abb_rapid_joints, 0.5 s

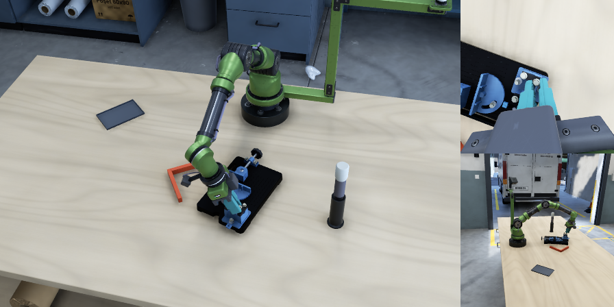R joints 5 49 0 66 -4 88 -142, 524 30 96, -8 37 -93, 97 23 0, 11. Camera 1487 334 1287, -68 -22 -70, -26 97 -5
MoveAbsJ [5.3,48.6,0.0,65.8,-3.7,88.0,-142.0], vmax, fine, tool0;
g_MoveTo 10.8;

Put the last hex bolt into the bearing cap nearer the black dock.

MoveAbsJ [5.3,48.9,0.0,66.0,-3.5,87.4,-141.9], vmax, fine, tool0;
g_MoveTo 0.0;
